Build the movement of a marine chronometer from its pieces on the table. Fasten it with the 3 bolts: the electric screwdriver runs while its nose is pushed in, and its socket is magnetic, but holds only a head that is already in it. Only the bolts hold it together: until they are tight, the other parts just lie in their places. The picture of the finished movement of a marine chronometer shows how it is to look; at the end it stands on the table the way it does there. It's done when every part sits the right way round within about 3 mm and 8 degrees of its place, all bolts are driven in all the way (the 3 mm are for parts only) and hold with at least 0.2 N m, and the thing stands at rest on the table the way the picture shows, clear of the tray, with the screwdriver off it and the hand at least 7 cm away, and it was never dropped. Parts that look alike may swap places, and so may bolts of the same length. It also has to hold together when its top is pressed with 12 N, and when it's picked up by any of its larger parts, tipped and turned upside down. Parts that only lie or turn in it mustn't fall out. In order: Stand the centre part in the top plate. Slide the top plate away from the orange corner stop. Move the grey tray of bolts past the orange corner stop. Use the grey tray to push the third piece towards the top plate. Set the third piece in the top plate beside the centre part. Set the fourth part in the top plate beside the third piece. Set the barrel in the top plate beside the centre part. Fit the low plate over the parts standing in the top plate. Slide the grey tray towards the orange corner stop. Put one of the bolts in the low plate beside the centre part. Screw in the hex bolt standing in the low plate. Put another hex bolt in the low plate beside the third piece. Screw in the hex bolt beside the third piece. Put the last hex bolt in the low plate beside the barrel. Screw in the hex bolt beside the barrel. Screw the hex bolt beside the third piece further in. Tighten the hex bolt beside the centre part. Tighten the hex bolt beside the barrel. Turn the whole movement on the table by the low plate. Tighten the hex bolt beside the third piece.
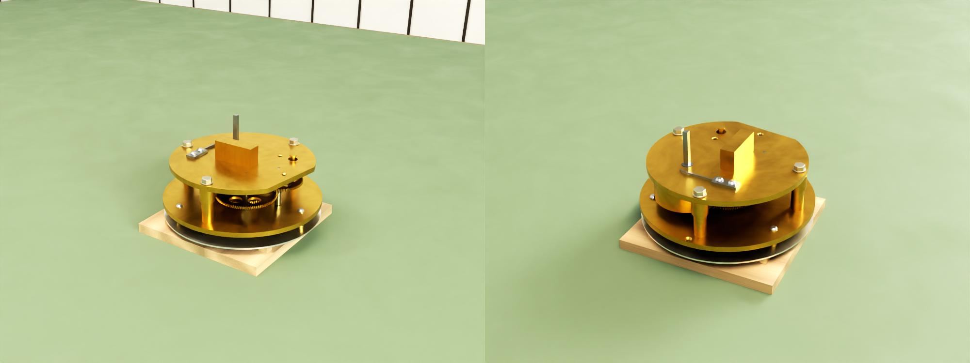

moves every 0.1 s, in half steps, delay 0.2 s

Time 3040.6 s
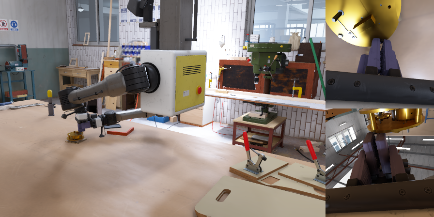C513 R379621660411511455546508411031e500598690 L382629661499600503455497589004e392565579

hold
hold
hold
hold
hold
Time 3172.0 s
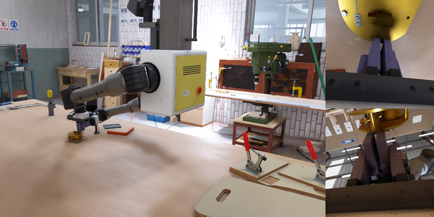C513 R377621661449510414586508450031e476586679 L378629663497600502414497551004e394565582

hold
hold
hold
hold
hold
hold
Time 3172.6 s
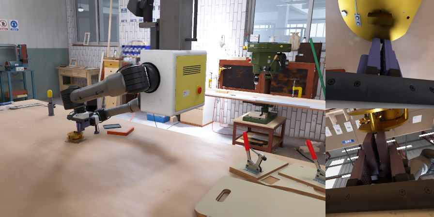C513 R377621661449510414586508450031e476586679 L378629663497600502414497551004e394565582

hold
hold
hold
hold
hold
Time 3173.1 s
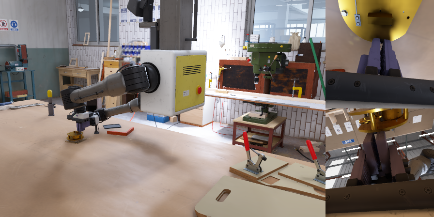C513 R377621661449510414586508450031e476586679 L378629663497600502414497551004e394565582

hold
hold
hold
hold
hold
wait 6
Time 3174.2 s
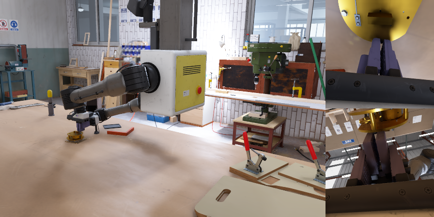C513 R377621661449510414586508450031e476586679 L378629663497600502414497551004e394565582

hold
hold
hold
hold
hold
